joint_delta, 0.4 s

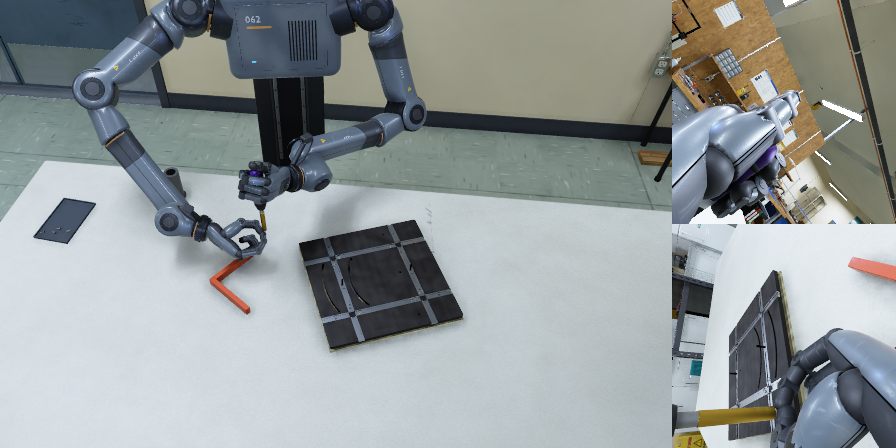R joints 41 61 -88 91 13 35 157, 491 -64 91, -31 95 7, 77 29 -57, 0, tips 17 40 107, 24 50 109, 6 44 68, -13 42 60. L joints 12 24 -51 112 43 12 69, 481 -121 275, -5 -96 27, -97 -1 -23, 0, tips 69 -94 79, 25 -47 84, 6 -35 71, -13 -36 71. Torso joints 657. Base. Camera 1411 43 1087, -69 5 -73, 7 100 0

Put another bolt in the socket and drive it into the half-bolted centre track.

R604436404359433671562500t501503498i500496497m500500500r500500500 L499500501503499496499500t498499500i500501498m500498496r500499497 B500500500
